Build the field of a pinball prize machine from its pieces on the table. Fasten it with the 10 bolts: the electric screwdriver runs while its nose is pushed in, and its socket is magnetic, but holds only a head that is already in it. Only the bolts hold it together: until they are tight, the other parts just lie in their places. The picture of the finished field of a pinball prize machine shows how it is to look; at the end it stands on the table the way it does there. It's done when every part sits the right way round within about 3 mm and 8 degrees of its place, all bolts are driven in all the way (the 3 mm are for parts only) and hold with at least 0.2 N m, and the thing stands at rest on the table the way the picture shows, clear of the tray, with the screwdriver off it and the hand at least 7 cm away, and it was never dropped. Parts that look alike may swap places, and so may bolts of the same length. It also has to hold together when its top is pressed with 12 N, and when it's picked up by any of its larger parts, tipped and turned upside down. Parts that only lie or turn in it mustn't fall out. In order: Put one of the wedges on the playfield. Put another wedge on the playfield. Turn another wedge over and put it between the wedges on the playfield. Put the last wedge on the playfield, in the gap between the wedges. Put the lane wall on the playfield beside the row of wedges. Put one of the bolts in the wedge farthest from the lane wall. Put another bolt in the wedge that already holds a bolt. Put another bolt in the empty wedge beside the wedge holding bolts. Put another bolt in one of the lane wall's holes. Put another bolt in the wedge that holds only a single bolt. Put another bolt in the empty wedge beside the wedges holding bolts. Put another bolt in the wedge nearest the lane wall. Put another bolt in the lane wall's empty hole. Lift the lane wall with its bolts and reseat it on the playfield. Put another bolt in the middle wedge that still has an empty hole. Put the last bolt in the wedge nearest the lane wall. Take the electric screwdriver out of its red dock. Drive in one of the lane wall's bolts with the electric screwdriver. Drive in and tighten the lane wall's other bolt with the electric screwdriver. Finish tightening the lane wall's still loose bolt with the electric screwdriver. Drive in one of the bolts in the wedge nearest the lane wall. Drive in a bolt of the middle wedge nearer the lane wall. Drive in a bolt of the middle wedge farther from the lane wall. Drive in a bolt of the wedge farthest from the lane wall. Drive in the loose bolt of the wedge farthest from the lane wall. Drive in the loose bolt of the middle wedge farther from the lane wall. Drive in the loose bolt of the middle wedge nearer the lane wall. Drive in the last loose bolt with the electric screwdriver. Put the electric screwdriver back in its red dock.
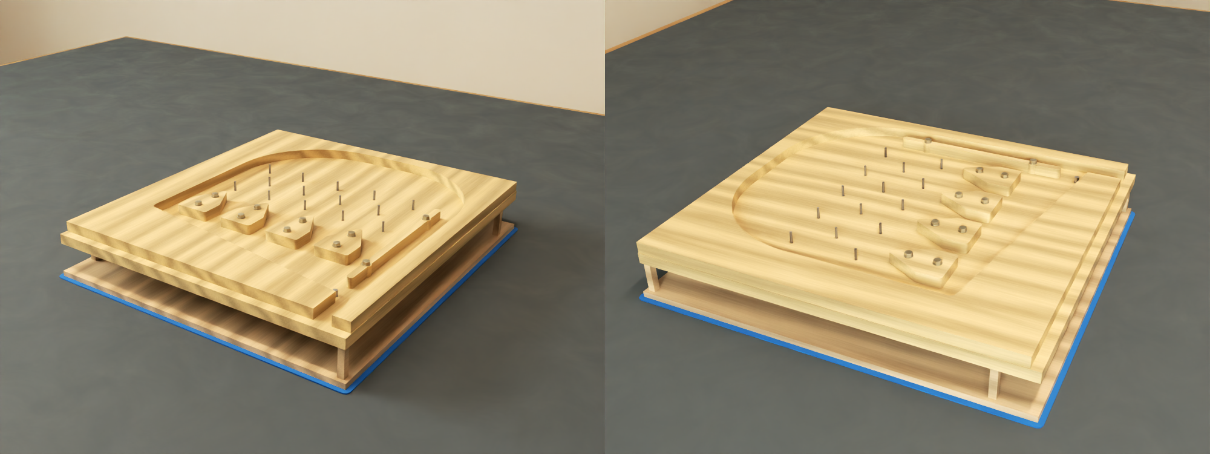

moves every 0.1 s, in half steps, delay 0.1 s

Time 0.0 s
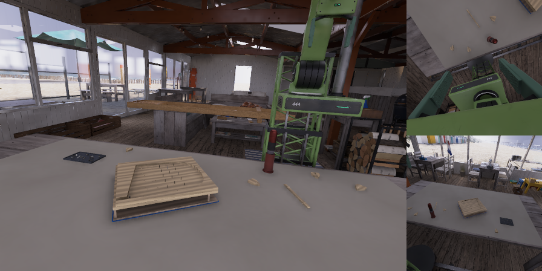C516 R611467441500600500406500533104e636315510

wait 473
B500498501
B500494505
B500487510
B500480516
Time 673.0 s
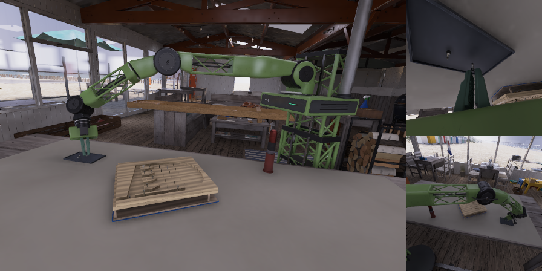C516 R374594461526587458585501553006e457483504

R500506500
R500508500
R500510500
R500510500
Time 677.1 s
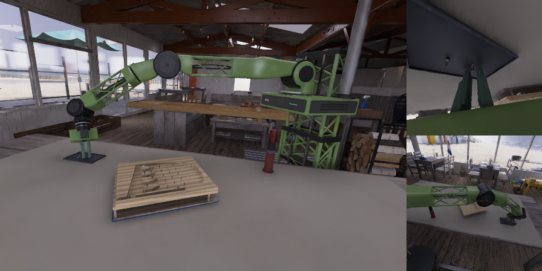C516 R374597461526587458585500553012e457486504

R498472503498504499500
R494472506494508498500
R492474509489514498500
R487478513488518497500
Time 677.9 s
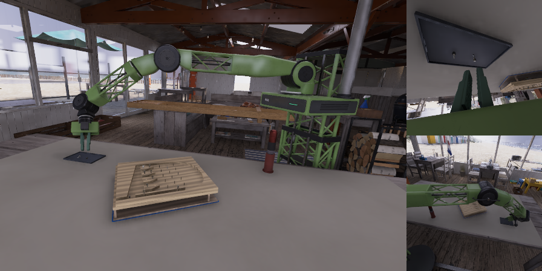C516 R370589465519579442593504535012e456479512

R478500519477532495500
R477498521479532496500
R479496522479530496500
R480498520479530496500
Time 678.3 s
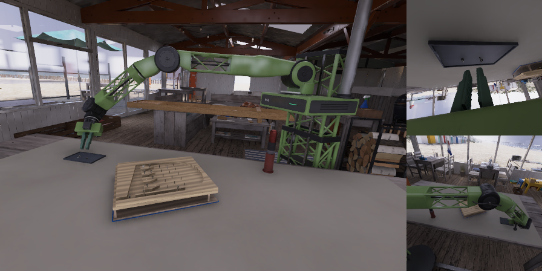C516 R365588469507568427599504513012e456479521

R481500519479528496500
R483498515482524498500
R486500515487518499500
R491498511491512499500
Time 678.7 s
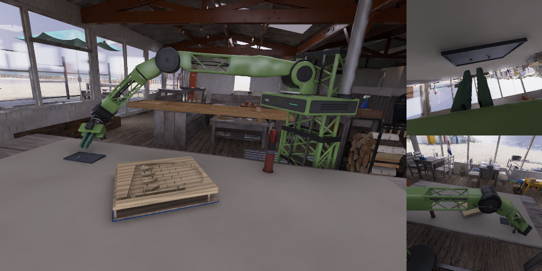C516 R361588473493557418600502492012e456479527

R495500504496506500500
R498500499498502499500
R501500498
hold
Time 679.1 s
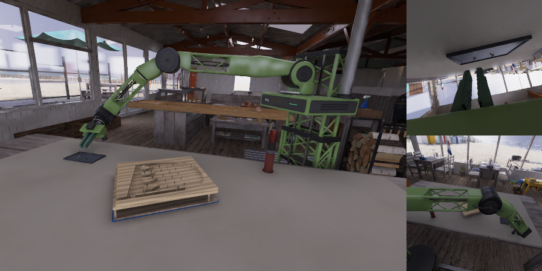C516 R360588475489553416599500486012e456479529

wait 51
R499502497
R500506488
R500512478
R499516468
R498518466
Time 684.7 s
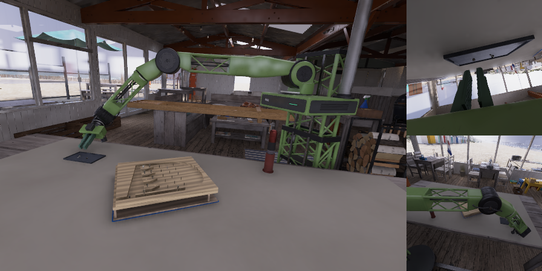C516 R360589472489553416599500487012e456481527

R498518470
R499518480
R500518488
R499514494
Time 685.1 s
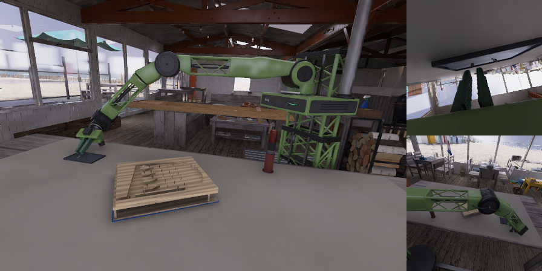C516 R360593466489553416599500487012e456485523

R498510499
R500508500500500500488
hold
hold
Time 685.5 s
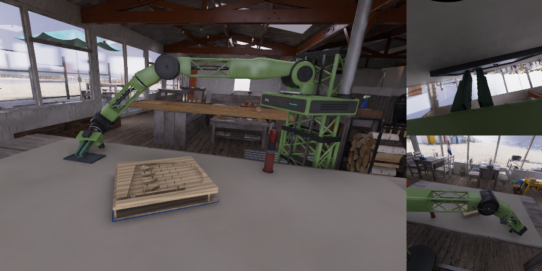C516 R359595465489553416599500487009e456487523

hold
hold
hold
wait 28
R500494500
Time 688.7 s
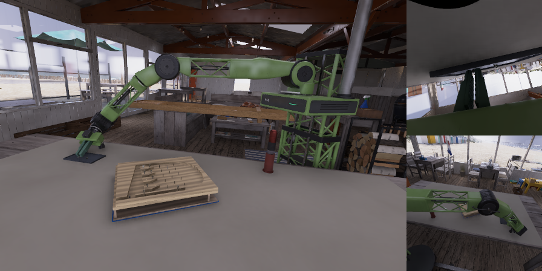C516 R360596465489553416599500487006e456487523

R500486500
R501474498501498503500
R508466495501496506500
R513460492503490509500
